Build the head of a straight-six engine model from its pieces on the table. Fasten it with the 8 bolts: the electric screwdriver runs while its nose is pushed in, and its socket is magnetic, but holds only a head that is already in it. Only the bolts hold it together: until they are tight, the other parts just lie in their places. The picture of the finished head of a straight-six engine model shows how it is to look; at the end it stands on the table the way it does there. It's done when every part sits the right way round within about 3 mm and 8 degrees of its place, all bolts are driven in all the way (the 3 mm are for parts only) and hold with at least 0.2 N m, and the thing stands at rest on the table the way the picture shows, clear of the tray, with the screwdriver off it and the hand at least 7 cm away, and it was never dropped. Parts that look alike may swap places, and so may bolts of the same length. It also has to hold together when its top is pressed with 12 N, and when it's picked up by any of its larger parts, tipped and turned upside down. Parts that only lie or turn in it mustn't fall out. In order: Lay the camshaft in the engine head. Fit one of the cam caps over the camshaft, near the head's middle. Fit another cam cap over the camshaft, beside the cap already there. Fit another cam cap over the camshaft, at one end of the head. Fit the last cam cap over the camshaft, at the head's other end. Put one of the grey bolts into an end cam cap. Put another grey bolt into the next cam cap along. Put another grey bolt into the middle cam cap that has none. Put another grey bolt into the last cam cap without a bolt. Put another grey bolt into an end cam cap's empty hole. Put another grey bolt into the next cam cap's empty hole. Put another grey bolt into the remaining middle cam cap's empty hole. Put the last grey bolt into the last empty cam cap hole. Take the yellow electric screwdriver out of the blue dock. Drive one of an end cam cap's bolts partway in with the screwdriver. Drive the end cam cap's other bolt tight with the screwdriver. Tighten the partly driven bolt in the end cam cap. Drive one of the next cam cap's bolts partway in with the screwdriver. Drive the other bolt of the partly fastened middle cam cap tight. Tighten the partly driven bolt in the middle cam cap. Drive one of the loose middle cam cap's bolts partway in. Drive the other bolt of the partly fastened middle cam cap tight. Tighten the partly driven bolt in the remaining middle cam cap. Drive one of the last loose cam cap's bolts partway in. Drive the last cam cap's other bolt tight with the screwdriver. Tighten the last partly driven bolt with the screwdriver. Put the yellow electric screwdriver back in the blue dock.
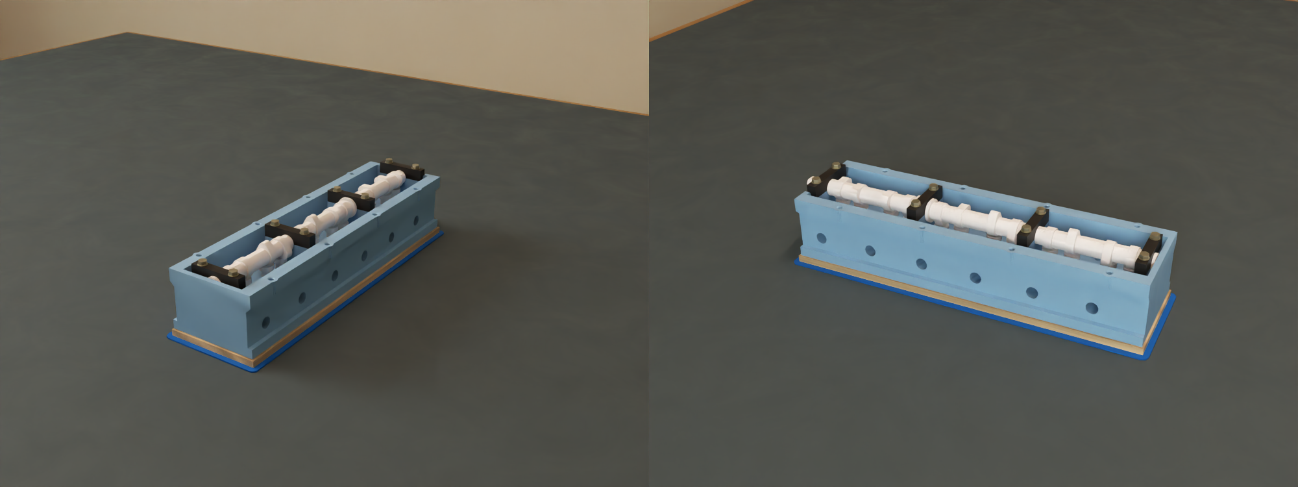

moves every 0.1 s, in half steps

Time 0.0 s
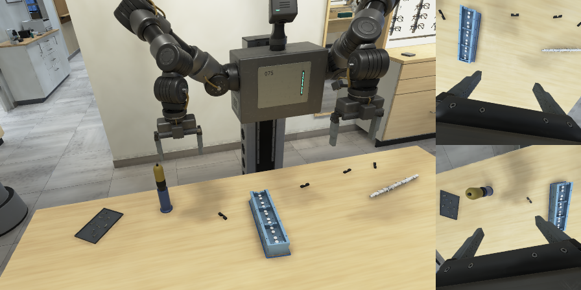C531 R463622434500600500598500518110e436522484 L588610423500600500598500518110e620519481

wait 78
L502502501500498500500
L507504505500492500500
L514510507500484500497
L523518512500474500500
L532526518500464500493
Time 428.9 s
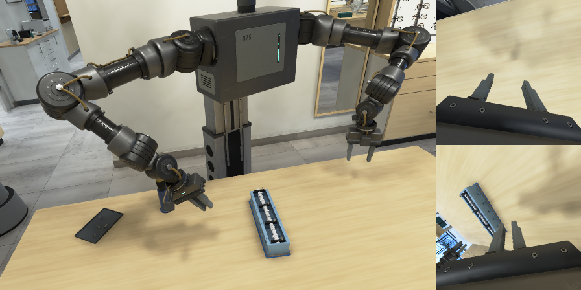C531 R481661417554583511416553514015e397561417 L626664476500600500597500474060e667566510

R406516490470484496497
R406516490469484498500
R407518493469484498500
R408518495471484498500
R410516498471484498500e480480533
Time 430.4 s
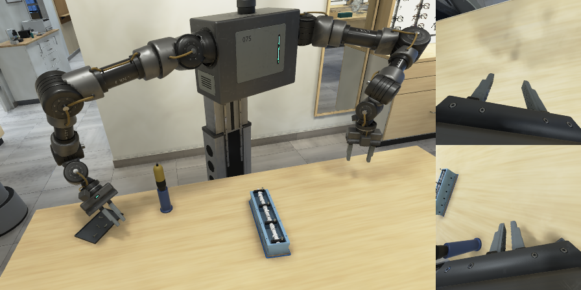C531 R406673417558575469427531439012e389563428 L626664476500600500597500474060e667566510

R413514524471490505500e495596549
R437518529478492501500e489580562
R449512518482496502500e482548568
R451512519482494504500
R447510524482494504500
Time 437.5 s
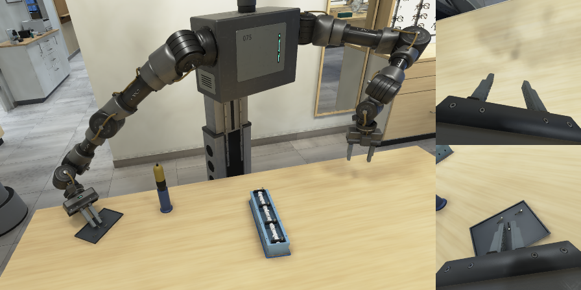C531 R379688430558564450435500424012e393607477 L626664477500600500597500474060e667566510

hold
hold
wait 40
R500504500
R500500500
R500496500
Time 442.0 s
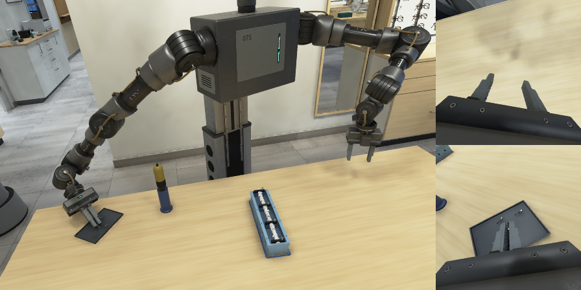C531 R379688430558564450435500424006e393607476 L626664476500600500597500474060e667566510

R500488500
R505482498500502500500e491486495
R513480492503502499500e483472481
R527480484504502495500e467444450
R534482482506504496500e458418420
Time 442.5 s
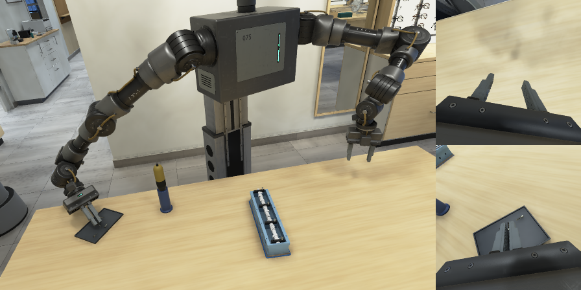C531 R382684428558565451434502425006e389600471 L626664477500600500597500474060e667566510

R531486485510506497500
R541490479512508496500e477420414
R563494467515508493500
R580492458520510492500
R588492455522512491500
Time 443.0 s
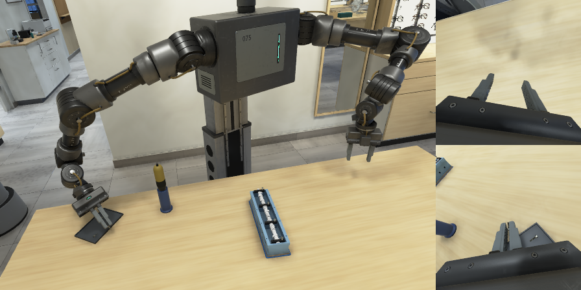C531 R395681421557568454428514432006e384580448 L626664477500600500597500474060e667566510

R591492458524514492500
R592490460525514490500
R592490460525516490500
R592492462527518488500
R589492464529518489500
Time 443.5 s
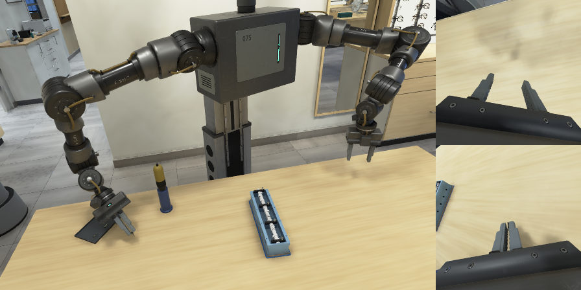C531 R417680412557572460422531446006e388568432 L626664476500600500597500474060e667566510

R589490464529518489500
R589488465529520491500
R590486466531522492500
R592484469531522492500
R597484473531522492500
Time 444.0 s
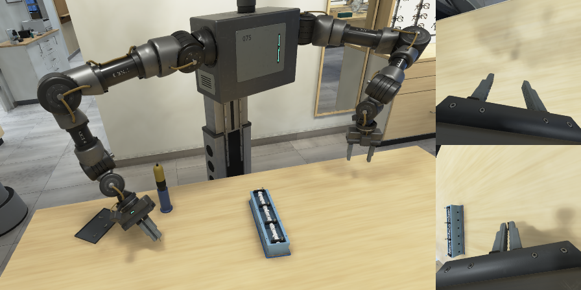C531 R443676402557577470418551475006e390561426 L626664476500600500597500474060e667566510

R596486474532522492500
R594486474532524492500
R593488476532526494500
R595488478534526495500
R594488480535526496500
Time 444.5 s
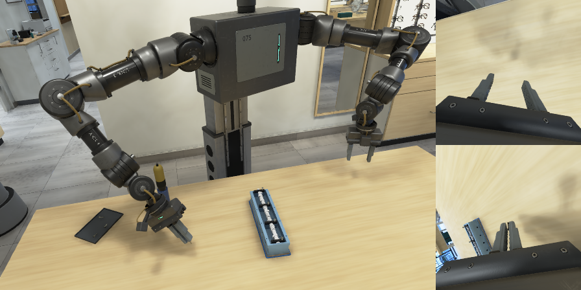C531 R469673395556581480419558510006e393568424 L626664476500600500597500474060e667566510

R592488479535526496500
R594488480535528496500
R595486478537530498500
R596486481537532498500
R596488485538532501500
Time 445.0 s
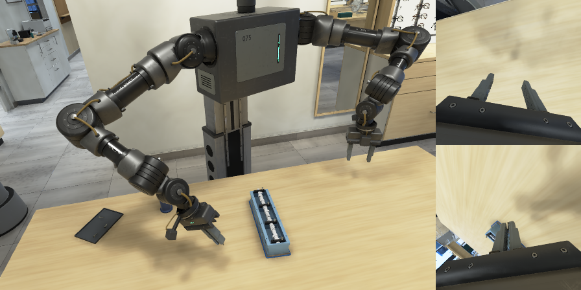C531 R493670390555583492429551549006e403585418 L626664476500600500597500474060e667566510

R594488491540532501500
R593484490542534502500
R591484496541536504500
R587484505542538506500
R575488516540536506500
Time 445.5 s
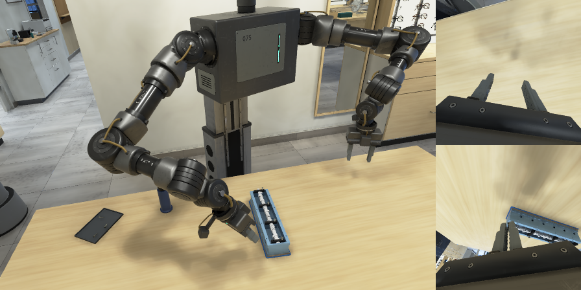C531 R515666388552585504447529580006e425599408 L626664476500600500597500474060e667566510

R563494520537534504500e566518476
R546502520530526504500
R531510520522520504500
R518516515514512503500
R507518509508506503500
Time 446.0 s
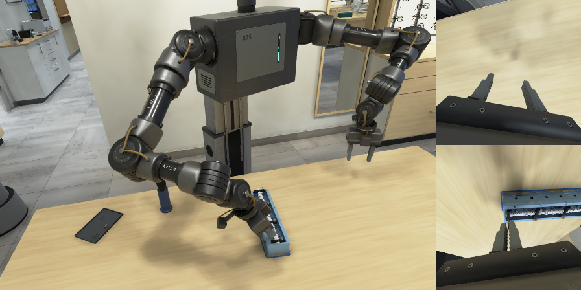C531 R529667393551585515469501595006e437603405 L626664476500600500597500474060e667566510

R503516503504502501500
R501512503
R502506501
R500502500
hold
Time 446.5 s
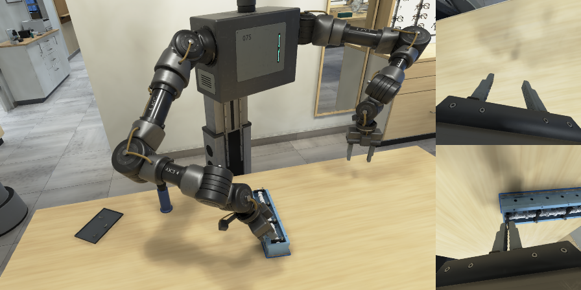C531 R529670394551585516470499595006e438605405 L626664476500600500597500474060e667566510

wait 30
R500502500
hold
R499504502
R499506502498502499500
R499510502
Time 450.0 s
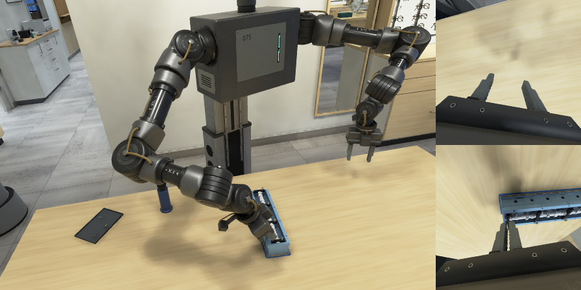C531 R529670394551585516470500595006e438605406 L626664476500600500597500474060e667566510

R497510501
R497510501
R500508500
R500506500
R500506500
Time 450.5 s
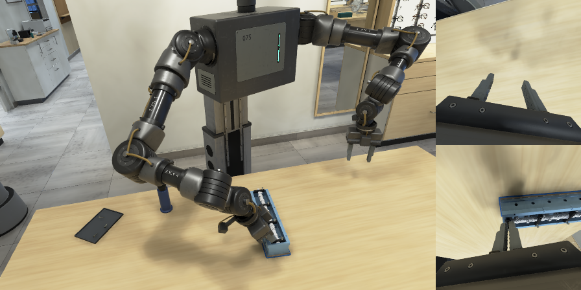C531 R529673394551585515471500596006e438606406 L626664476500600500597500474060e667566510

hold
R500506500
R501506498
R500506500
R500504500
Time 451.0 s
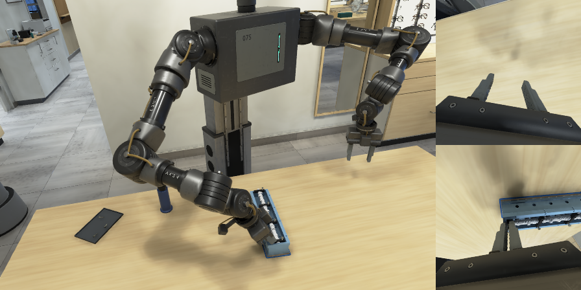C531 R529674394551585515471500596006e438607407 L626664476500600500597500474060e667566510

R500504500
R501504498
R500504500
R500504500
hold
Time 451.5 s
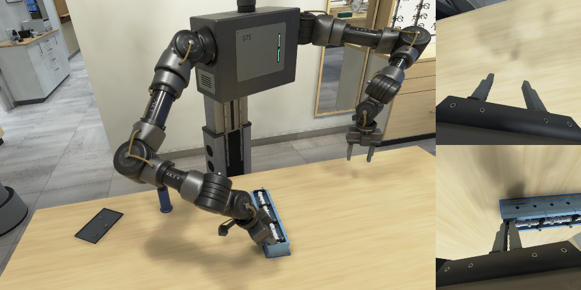C531 R529675394551585515471500596006e438607407 L626664476500600500597500474060e667566510

hold
hold
hold
hold
hold
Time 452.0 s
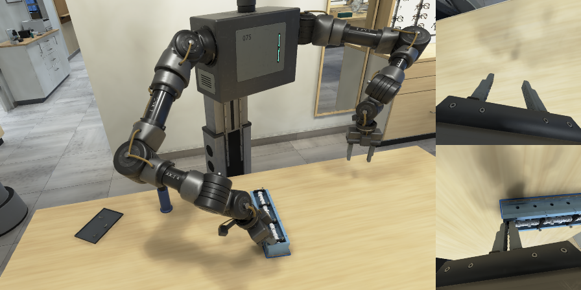C531 R529675394551585515471500596006e438607407 L626664476500600500597500474060e667566510

hold
R500502500500500500514
R500502500500500500505
hold
hold
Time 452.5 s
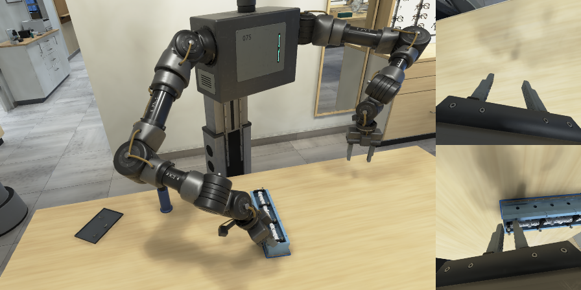C531 R529676394551584515471500596016e438607407 L626664476500600500597500474060e667566510

R500498500
hold
hold
hold
hold
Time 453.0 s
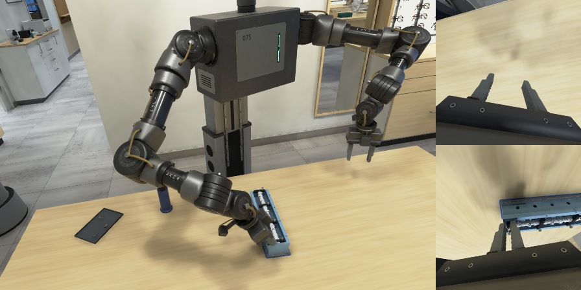C531 R529675394551585515471500596011e438607407 L626664476500600500597500474060e667566510

hold
hold
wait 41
R500498500
R500494500
R500490500
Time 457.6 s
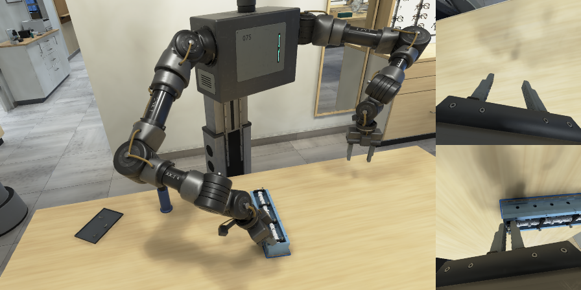C531 R529675394551585515471500596011e438607407 L626664476500600500597500474060e667566510

R498486499
R491484501498498499500
R483484505496494499500
R468486506492490497500
R453488507491486497500
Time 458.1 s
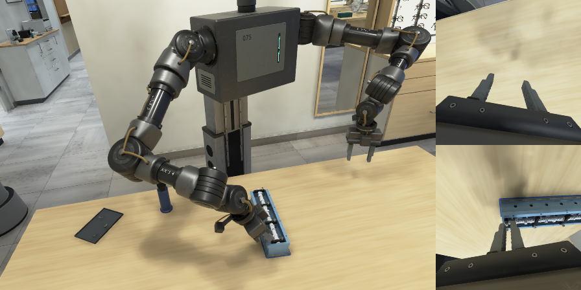C531 R525671394551585515467504594011e434604407 L626664476500600500597500474060e667566510

R435494511487480493500
R419500514484474492500
R410506515479472493500
R407506516477470492500
R407506518477468492500
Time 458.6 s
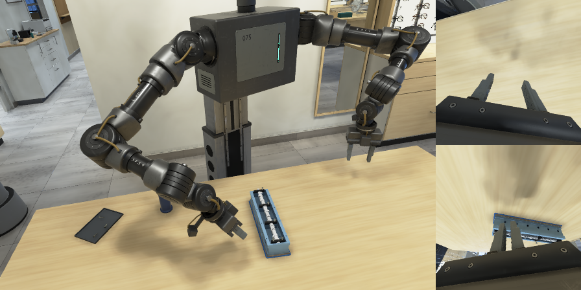C531 R507671397553584513450518585011e414595414 L626664476500600500597500474060e667566510

R404504519477468492500
R405504524475466491500
R404504526474466491500
R406504526474466491500
R407502524474466491500
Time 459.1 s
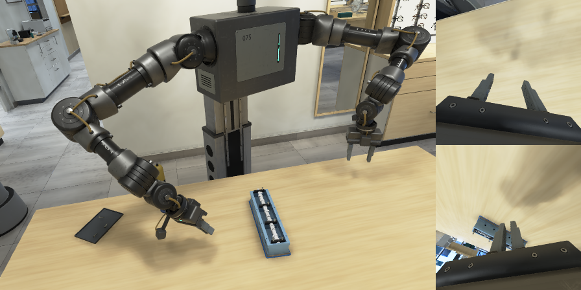C531 R482672403556582512430539560011e398578421 L626664476500600500597500474060e667566510

R408502525474464491500
R406504526473464493504
R408504527471466492500
R406504526471464492500
R407506524471464492497
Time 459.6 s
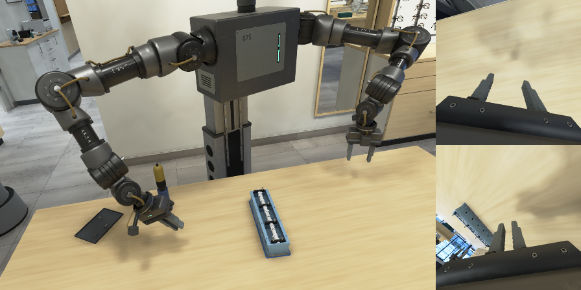C531 R458673409559580510420556523015e392560424 L626664476500600500597500474060e667566510

R407508524469464491500
R408508527469464491500
R407508529468464493500
R408508531468464493500
R412508533467464492500
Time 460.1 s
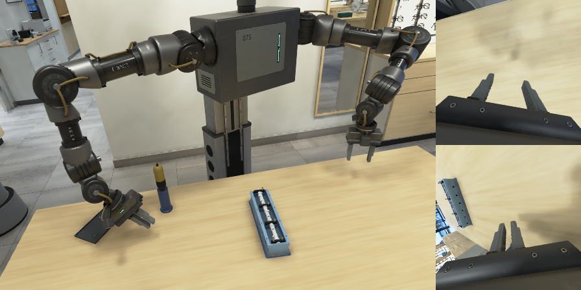C531 R431675417562578508425562476012e391555424 L626664476500600500597500474060e667566510

R413508531467464492500
R411508530467464492500
R409508529466464494500
R409508529466464494500
R410506532464464494500
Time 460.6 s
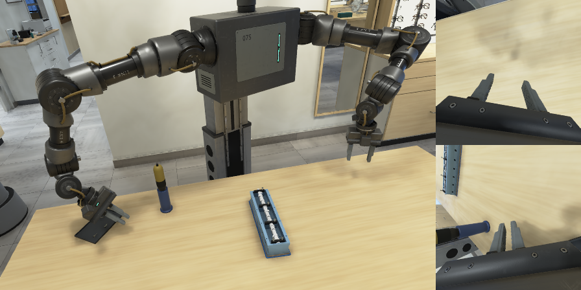C531 R409677424564576505441554439012e389562429 L626664476500600500597500474060e667566510

R409506536462464493500
R411506536462462493500
R417508537462462493500
R423510537460462492500e492604624
R423512539460462494500
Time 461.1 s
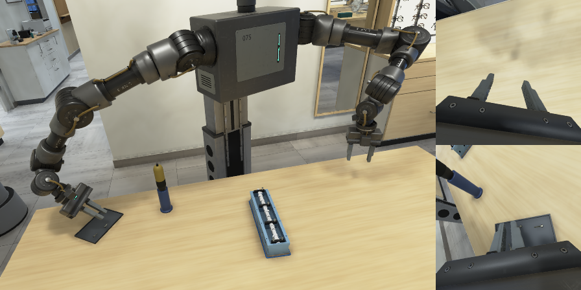C531 R387678432568573504472531409012e385583451 L626664476500600500597500474060e667566510

R429512539463468497500
R443516535469474498500
R462516523476480496500
R478516514482486496500
R490514505e507510492
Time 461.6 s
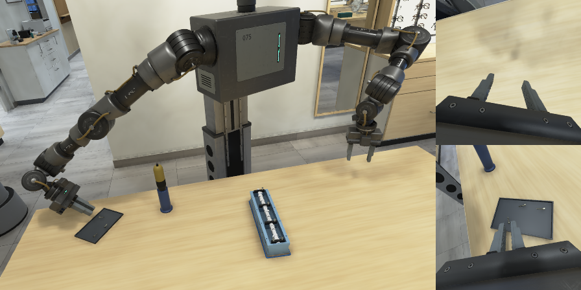C531 R371682442571571501499502400012e391601463 L626664476500600500597500474060e667566510

R496512499497498501500
hold
R501504498500500500500
hold
hold
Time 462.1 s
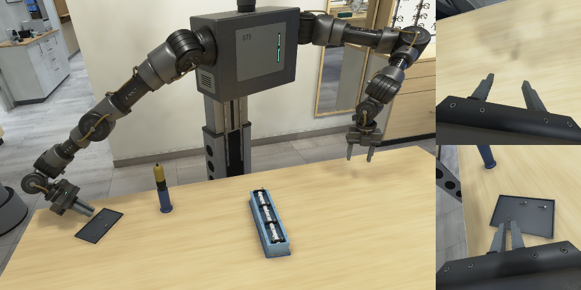C531 R371683442571571501500501400012e392602462 L626664476500600500597500474060e667566510

hold
hold
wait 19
R503500499
R507502498
R513504500500498500500
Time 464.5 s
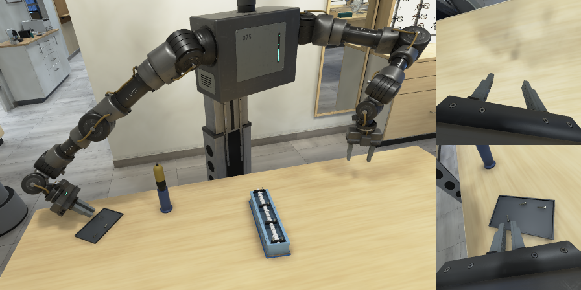C531 R372684441571571501500501400012e391602462 L626664476500600500597500474060e667566510

R521506501e491490507
R523510500500498500500
R523510502498498499500
R518510502498498499500
R510510501
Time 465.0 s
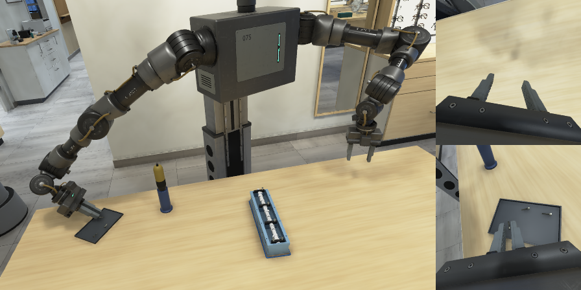C531 R377686442571571502502500400012e390600463 L626664476500600500597500474060e667566510

R504512499
R502510501
R502508501
hold
R500506500
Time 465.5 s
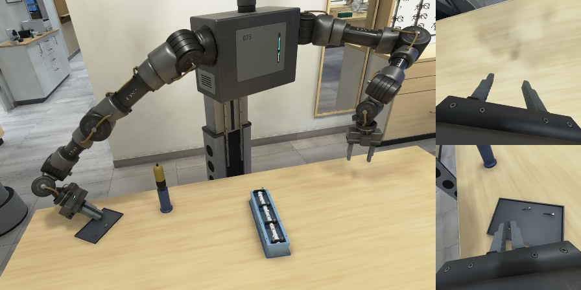C531 R377688442571571502502500400012e391602463 L626664477500600500597500474060e667566510

hold
hold
hold
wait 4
R500506500502500501488
hold
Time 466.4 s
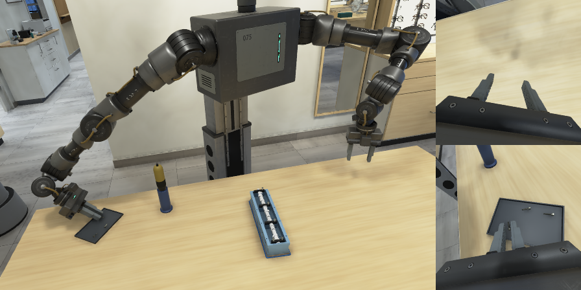C531 R377688442571570502502500400012e392603463 L626664477500600500597500474060e667566510

hold
hold
hold
hold
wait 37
R501504503
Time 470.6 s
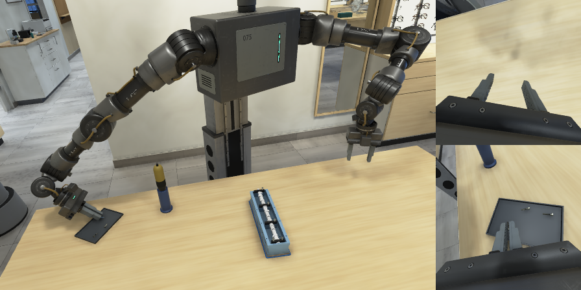C531 R377688441571570502502500400006e392603463 L626664476500600500597500474060e667566510

R501502503
R501498503
R499492502
R501484498
R505478491502502501500
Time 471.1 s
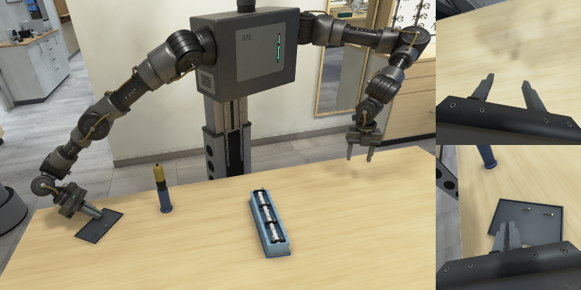C531 R377687442571571502502501400006e390600463 L626664476500600500597500474060e667566510

R514476484506506500500
R524478468510512501500
R535482455516516502500
R550484443523520502500
R562486439527526501500
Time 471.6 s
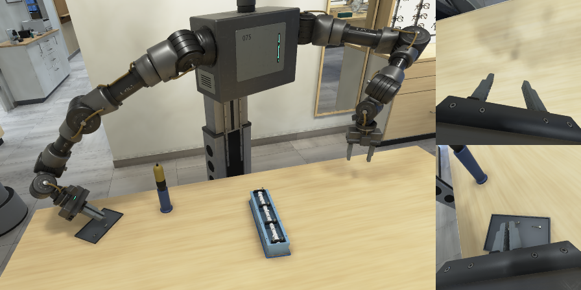C531 R385681432570572503491513401006e386589453 L626664477500600500597500474060e667566510

R569486437531530502500
R572488440535532504500
R577488444536534506500
R581488452538534507500
R584486455538536507500
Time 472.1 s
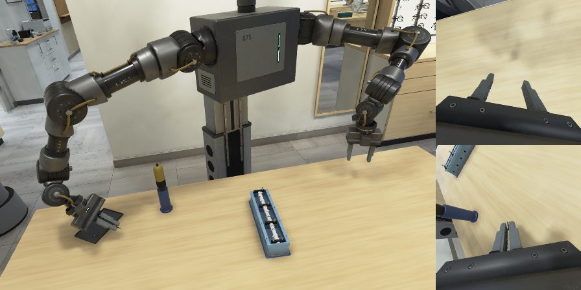C531 R405679417568573505462541417006e389569431 L626664476500600500597500474060e667566510

R587486457538536507500
R592484460538536507500
R593484465538536505500
R594486469538536505500
R593490471538538507500
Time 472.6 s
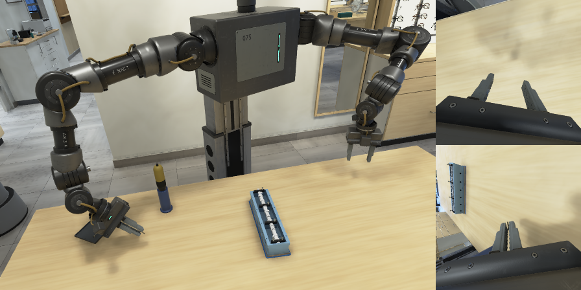C531 R426675409566575508439560448006e391559425 L626664476500600500597500474060e667566510

R596490474537538509500
R597488479538538507500
R595488483538538507500
R596488485537540509500
R596488487537540509500
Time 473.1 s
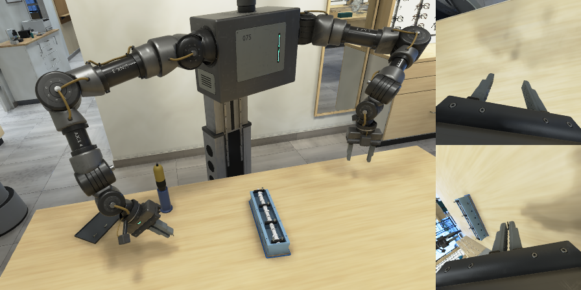C531 R454672402564576511423564500006e393562423 L626664476500600500597500474060e667566510

R596486487537540509500
R597486490535538508500
R598488492535538508500
R598488498535538510500
R599486501535540510500e531560485
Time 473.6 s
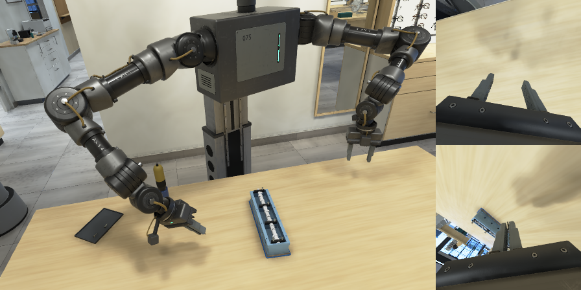C531 R479669400561578514427550546006e398573419 L626664476500600500597500474060e667566510

R599486503535540510500
R597488507535540510500
R598486511533538509500
R595488519533536509500
R590490527530534511500
